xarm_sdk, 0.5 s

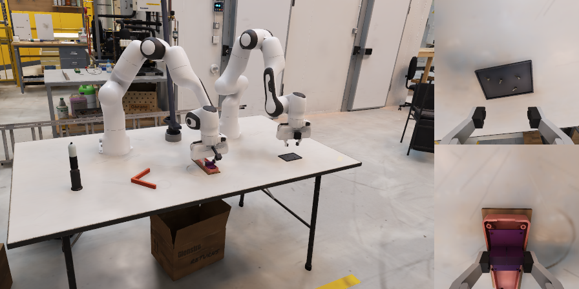R 463 15 42, 0 4 -100, 0 -100 -4, 40. L 500 513 84, 0 0 -100, 17 98 0, 56. Camera 1811 -701 746, -81 45 -37, 47 88 5
right.set_servo_cartesian([462.7, 15.1, 42.2, -177.8, -0.2, 0.2])
right.set_gripper_position(421)
left.set_servo_cartesian([500.5, 512.8, 83.9, 179.9, 0.2, 170.0])
left.set_gripper_position(591)

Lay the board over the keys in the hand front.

right.set_servo_cartesian([462.7, 16.3, 40.3, -179.5, -0.3, 0.2])
right.set_gripper_position(1)
left.set_servo_cartesian([500.5, 512.7, 84.0, 179.9, 0.2, 170.0])
